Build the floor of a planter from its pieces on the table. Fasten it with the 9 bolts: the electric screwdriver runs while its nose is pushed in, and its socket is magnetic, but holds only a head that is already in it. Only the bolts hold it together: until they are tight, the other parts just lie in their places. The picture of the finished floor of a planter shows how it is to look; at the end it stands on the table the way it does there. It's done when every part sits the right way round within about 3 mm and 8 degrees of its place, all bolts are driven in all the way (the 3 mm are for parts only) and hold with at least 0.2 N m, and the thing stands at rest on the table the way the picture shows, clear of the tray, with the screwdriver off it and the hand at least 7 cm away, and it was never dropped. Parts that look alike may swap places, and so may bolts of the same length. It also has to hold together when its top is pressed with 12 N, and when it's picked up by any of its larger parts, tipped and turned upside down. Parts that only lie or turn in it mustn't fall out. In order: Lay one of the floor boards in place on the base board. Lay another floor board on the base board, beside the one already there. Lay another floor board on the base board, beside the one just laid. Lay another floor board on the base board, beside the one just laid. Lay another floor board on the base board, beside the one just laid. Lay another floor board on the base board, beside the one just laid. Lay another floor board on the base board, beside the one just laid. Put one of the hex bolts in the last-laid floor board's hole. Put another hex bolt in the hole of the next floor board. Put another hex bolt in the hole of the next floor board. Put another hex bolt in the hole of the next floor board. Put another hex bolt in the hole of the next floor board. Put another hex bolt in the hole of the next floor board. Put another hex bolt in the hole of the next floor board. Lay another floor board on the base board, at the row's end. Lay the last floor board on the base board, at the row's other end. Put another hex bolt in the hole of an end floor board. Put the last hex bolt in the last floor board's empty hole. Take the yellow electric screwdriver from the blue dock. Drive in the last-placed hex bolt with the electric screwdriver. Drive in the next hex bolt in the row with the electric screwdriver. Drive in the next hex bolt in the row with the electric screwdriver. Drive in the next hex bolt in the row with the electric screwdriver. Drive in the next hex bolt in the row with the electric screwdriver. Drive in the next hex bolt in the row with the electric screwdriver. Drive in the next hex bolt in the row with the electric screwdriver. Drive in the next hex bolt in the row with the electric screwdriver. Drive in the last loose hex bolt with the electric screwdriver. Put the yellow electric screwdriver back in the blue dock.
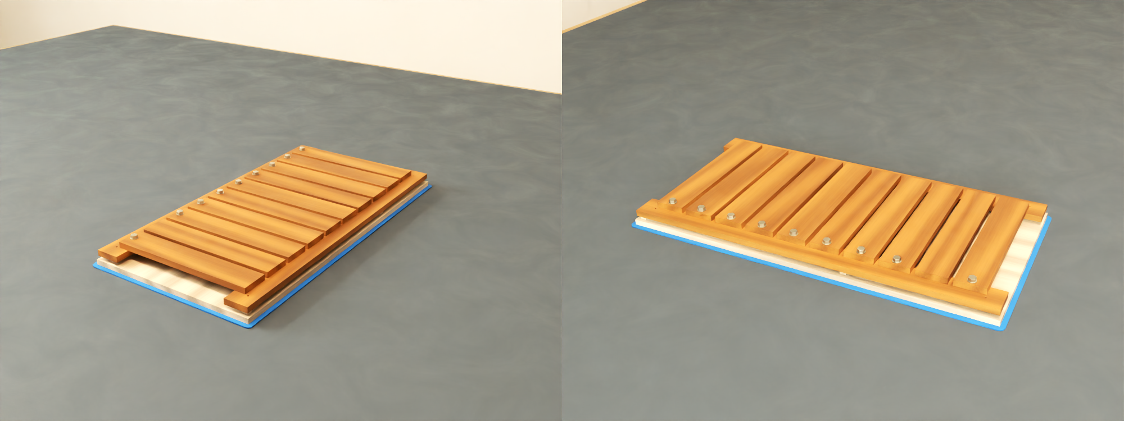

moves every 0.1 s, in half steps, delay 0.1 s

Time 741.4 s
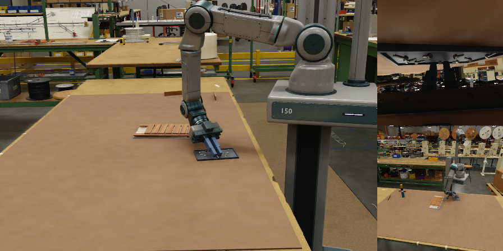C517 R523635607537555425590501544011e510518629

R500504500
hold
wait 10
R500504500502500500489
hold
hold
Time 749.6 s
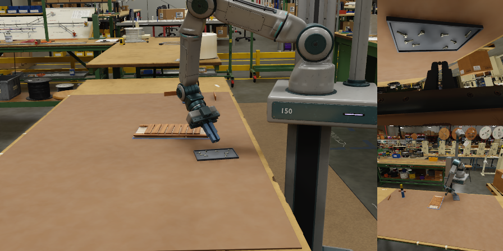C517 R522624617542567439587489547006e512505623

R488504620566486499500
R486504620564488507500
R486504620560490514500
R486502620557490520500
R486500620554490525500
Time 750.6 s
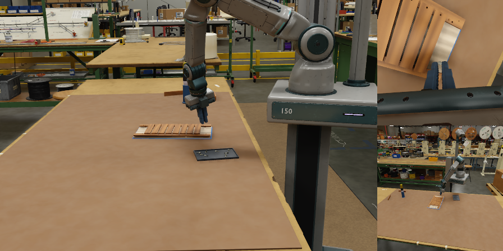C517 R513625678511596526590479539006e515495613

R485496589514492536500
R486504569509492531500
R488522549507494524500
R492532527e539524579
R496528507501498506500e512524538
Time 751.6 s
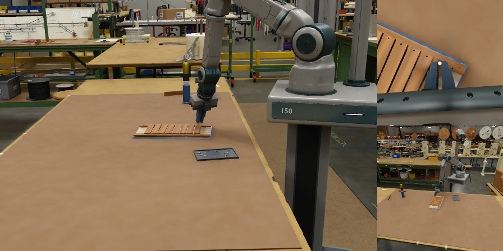C517 R509630697482592535590501544006e535492656

R500500500
hold
hold
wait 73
R500504500494500499500
R498506500489500495500
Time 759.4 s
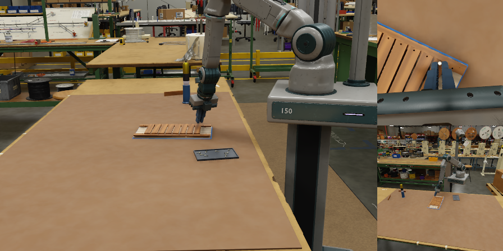C517 R509630696482592535590501544006e535492656

R498506500489500495500
R498504500492500498500
hold
R500502500498500500500
hold
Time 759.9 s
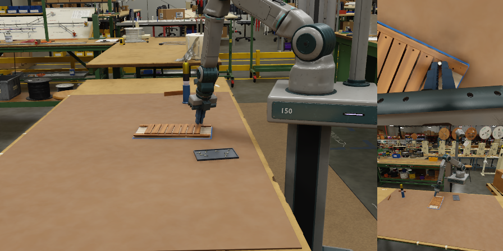C517 R509631697485595528590502543006e535493656

R500502500
hold
R500500502
R498500500
hold
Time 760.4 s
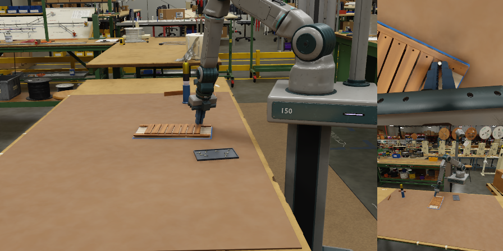C517 R509632697485595528590502543006e535493656

R502502500
hold
hold
R500500500
R500502500
hold
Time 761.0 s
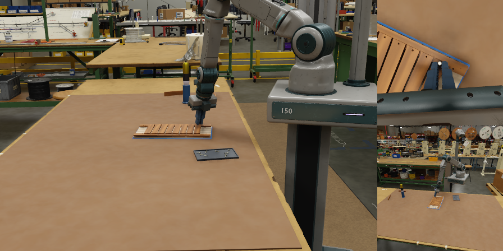C517 R509632697485595528590502544006e535493657

R500502500
R500502500
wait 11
R500500500500500500514
R500500500500500500506
hold
hold
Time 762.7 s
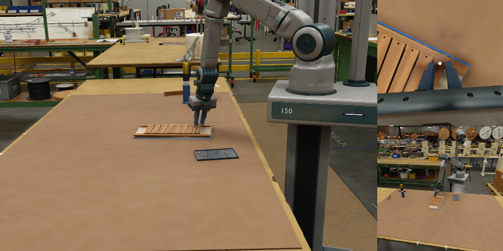C517 R509632697485595528590502544013e535494657

R500500500
hold
hold
hold
hold
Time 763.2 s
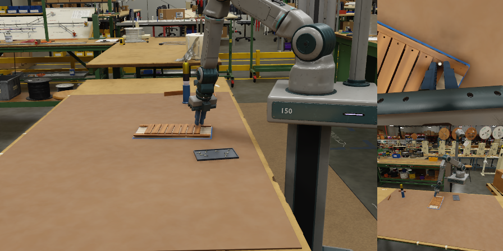C517 R509632697485595528590502544012e535494657

hold
hold
hold
hold
hold
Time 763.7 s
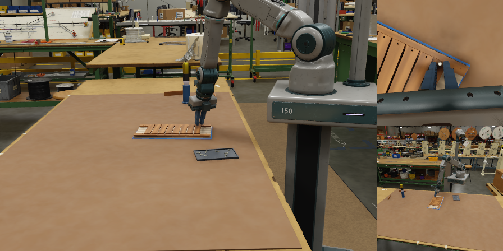C517 R509632697485595528590502544012e535494657

hold
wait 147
R501490496498502500500
R502472490496502499506
R511468464486508499500
R522480427468516496500
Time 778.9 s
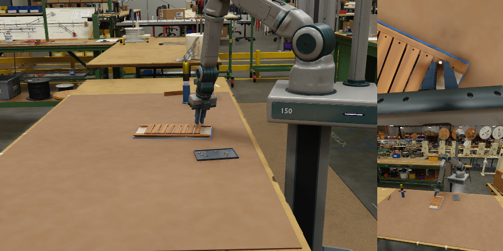C517 R509631696485595527590502543012e535491655

R528494400456520494500
R533500387450522492500
R532500382448524494500
R530500382448526494500
R526500381448524494500
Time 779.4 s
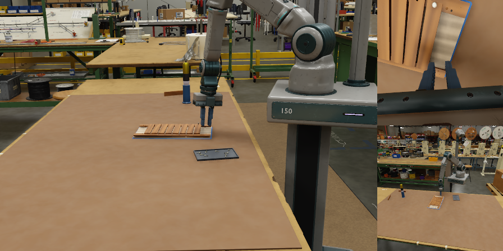C517 R516628671492599493597510524018e539486654

R525500378448524494500
R525498378448522494500
R526496383448522496500
R525496385448520496500
R527496385448520496500
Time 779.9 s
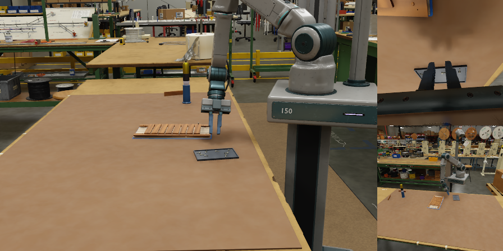C517 R523627640491587451600509498018e543490663

R527496387449518498500
R526494393453516499500
R520504414461512499500
R512518441473508500500
R505526468485504501500
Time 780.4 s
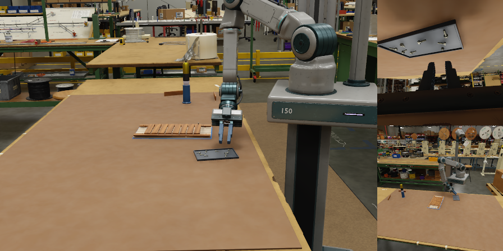C517 R530627613484560422598502481018e548506677

R501522488494502501500
R501514496
R500506500
hold
hold
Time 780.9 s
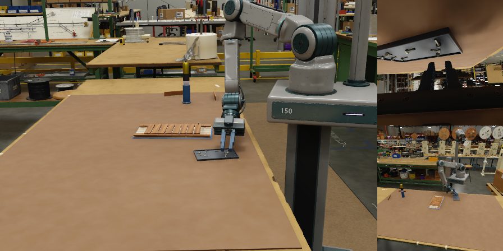C517 R530631609482555418598501479018e548515680

hold
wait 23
R499504498500502500493
R499510498
R498514500500504500500
R498516500
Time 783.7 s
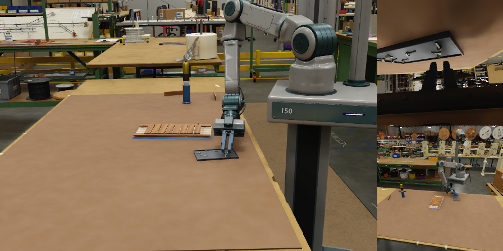C517 R530633609481555418598501478011e548516680

R500514500
R500510500
R500506500
hold
hold
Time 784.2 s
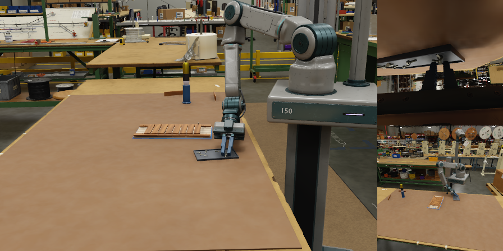C517 R530635609480555419597501477011e549519682

hold
hold
hold
hold
hold
hold
hold
R500502500
hold
R500504500
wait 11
R500504500502500499489
hold
hold
hold
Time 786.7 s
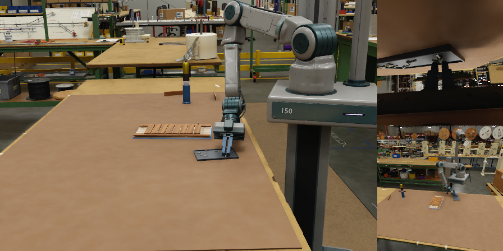C517 R530635609480555419597501477006e548519681

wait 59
R500500500
R498484500
R497464503502500500500
R494446517507498504500
R489442536519496509500
R477462569534490512500
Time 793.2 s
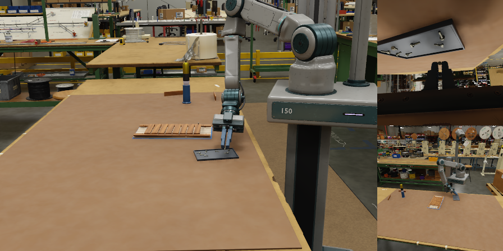C517 R529627611480558421597503478006e549511679

R469488597547486517500
R465504611554484517500
R467506611556482515500
R467502611556482513500
R465500613555482511500
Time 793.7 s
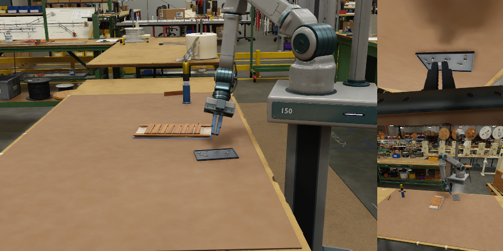C517 R521625637479584450597523498006e552491671

R465500613553484509500
R465500613554484507500
R466500615555484503500
R464498615554482498500
R465498613552484496500
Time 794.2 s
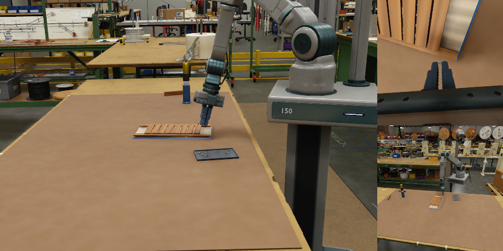C517 R512624667478597491594524525006e550483663

R465496611552486496500
R468498608549488493500
R472502598545490490500
R478518567533492491500
R487532538519496496500
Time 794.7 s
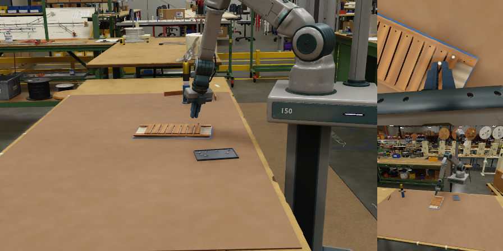C517 R503624694482594530591504542006e537486653

R496532518
R499522506
R500512498
R502506499500500498500
hold
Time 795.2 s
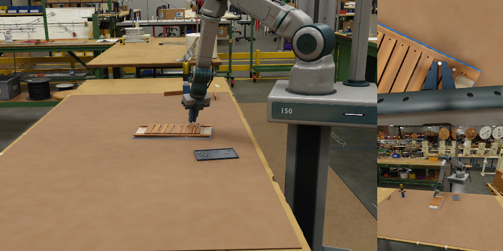C517 R501630697482592535590501543006e533493654

hold
hold
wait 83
R500502500498500500500
R500506500492500498500
R500506500491500496500
